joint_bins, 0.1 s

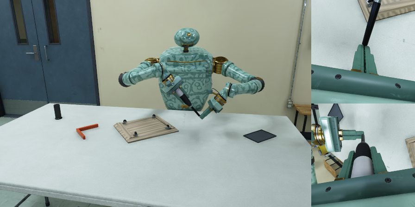R joints 95 30 -67 93 -104 88 19, 560 -19 202, 0 65 -76, 26 -74 -62, 31. L joints 83 41 -71 94 -97 75 -66, 560 81 98, 1 -68 -73, -100 -1 0, 1. Torso joints 198. Base. Camera 1825 -62 578, -95 -9 -30, -9 100 -2

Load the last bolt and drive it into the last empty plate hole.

128 128 128 128 128 128 128 2 128 128 128 128 128 128 128 1 128 128 128 128
